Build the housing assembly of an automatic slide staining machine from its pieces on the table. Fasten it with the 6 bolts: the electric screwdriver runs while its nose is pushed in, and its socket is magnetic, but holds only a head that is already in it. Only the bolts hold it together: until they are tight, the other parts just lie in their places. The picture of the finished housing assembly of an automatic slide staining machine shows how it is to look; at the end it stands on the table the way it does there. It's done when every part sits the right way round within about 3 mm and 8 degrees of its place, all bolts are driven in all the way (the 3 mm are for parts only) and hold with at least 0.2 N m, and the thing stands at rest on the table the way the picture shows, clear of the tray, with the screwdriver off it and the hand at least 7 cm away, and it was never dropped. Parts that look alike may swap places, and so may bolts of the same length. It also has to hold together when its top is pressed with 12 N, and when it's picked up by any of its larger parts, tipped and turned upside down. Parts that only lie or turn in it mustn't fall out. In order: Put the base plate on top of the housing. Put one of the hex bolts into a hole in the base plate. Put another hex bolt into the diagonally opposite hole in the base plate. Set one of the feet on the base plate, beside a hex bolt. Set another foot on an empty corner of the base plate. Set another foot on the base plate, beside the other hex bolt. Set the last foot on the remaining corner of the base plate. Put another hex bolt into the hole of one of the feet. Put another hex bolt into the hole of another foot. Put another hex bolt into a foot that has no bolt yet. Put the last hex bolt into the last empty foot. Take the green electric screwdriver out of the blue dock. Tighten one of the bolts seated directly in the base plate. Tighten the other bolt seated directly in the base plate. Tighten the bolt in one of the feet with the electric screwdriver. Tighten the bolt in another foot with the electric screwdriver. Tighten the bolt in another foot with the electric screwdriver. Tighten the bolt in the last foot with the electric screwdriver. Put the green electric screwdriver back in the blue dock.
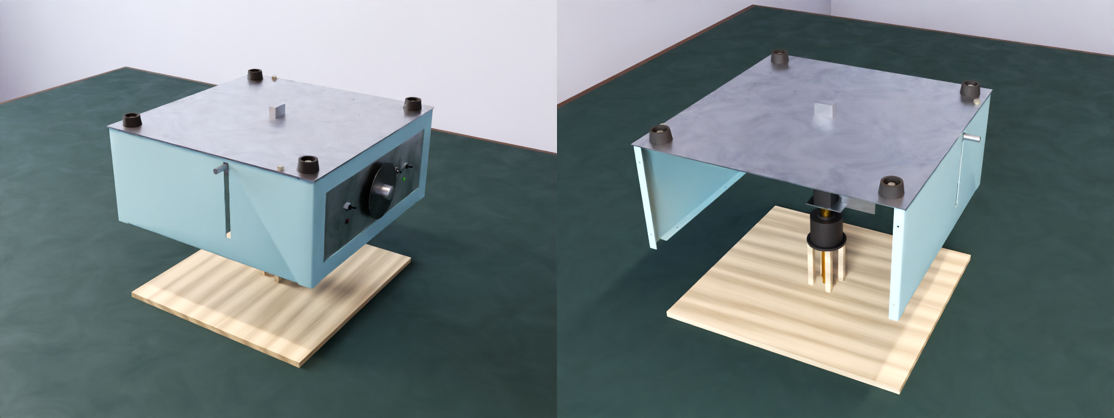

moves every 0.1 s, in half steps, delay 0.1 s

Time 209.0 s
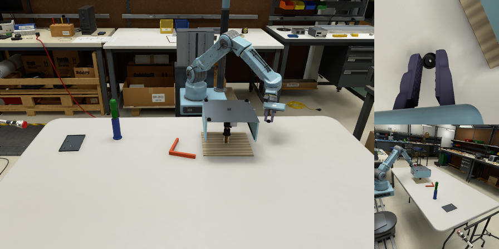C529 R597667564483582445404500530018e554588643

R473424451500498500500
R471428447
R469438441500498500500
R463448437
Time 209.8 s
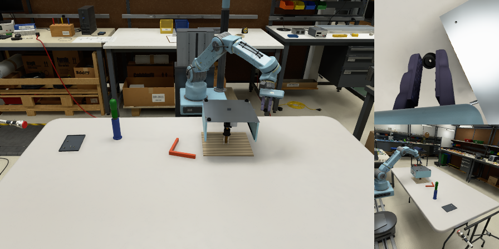C529 R583644539484582445404500527018e545594633

R486502473498498501500
R496502489
R499500498
hold
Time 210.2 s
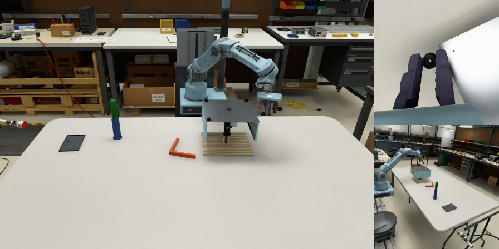C529 R580645534485582444403500526018e545596631

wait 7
R497500499
R487506501502500499500
R474512504
R465518505502500499500
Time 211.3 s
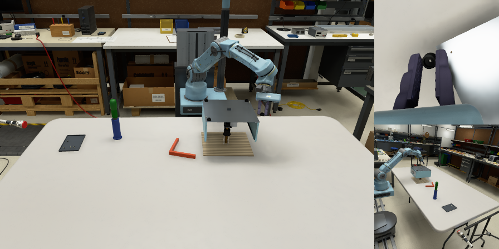C529 R577646534485582445403500526018e542595631

R468520506
R479520502
R492518501
R500514500
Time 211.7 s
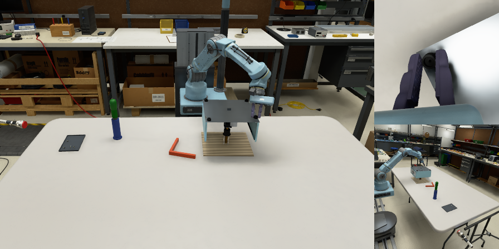C529 R573650535485583445403500526018e539593631

R500506500
hold
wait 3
R500504500
R500510500
